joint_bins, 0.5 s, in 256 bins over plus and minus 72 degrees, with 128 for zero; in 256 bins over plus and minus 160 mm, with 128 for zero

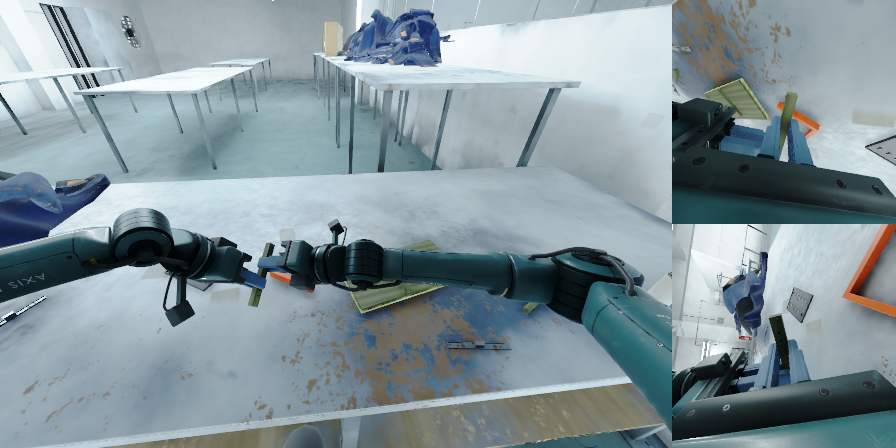R joints 70 30 -88 104 -140 21 94, 500 88 912, 43 83 -35, 31 -50 -81, 14. L joints 83 54 -88 117 -99 53 -138, 468 111 898, 31 -50 -81, 43 83 -35, 12. Torso joints 326. Base. Camera 117 -9 1272, 82 -8 -57, -10 -99 0

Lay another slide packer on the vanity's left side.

128 128 128 128 128 128 128 0 128 128 128 128 128 128 128 60 128 128 128 128
